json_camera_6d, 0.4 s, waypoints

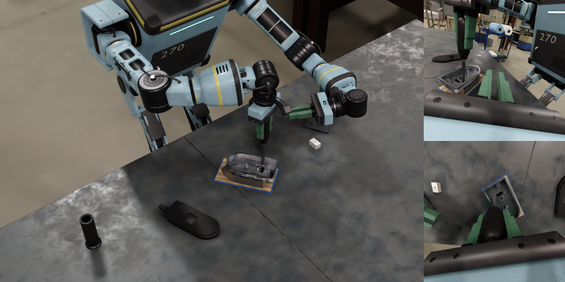R 159 -31 1784, 5 73 68, -57 58 -58, 35. L 256 -88 1873, -99 16 1, -10 -68 72, 12. Base. Camera 2164, -4 -72 -69
{"right": {"position": [0.159, -0.031, 1.784], "rotation": [0.823, 0.359, -0.441, -0.566, 0.584, -0.581], "gripper": 0.035}, "left": {"position": [0.256, -0.088, 1.873], "rotation": [-0.125, -0.713, -0.690, -0.099, -0.683, 0.723], "gripper": 0.012}, "base": [0.000, 0.000, 0.000]}

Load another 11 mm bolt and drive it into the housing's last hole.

{"right": {"position": [0.160, -0.027, 1.787], "rotation": [0.823, 0.360, -0.440, -0.567, 0.585, -0.581], "gripper": 0.000}, "left": {"position": [0.256, -0.087, 1.873], "rotation": [-0.123, -0.713, -0.690, -0.099, -0.683, 0.723], "gripper": 0.012}, "base": [0.000, 0.000, 0.000]}
